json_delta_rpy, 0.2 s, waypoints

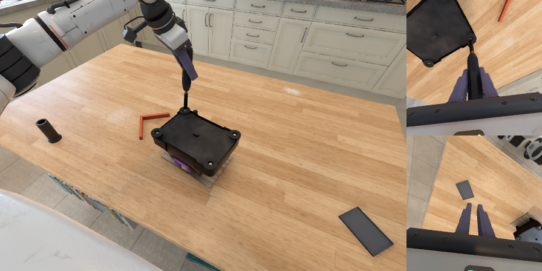R 406 -288 288, 24 9 -97, -34 94 0, 16. L 642 311 278, 37 -19 -91, 53 85 4, 28. Base. Head 25 47. Camera 143 34 597, 62 29 -73, 42 -91 0

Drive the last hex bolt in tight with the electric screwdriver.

{"right": {"position": {"x": -0.4, "y": 0.1, "z": 0.2}}, "left": {"position": {"x": 1.2, "y": 5.2, "z": 2.0}, "rotation": {"roll": -1.5, "pitch": 0.9, "yaw": 0.0}, "grip": 0.14}}
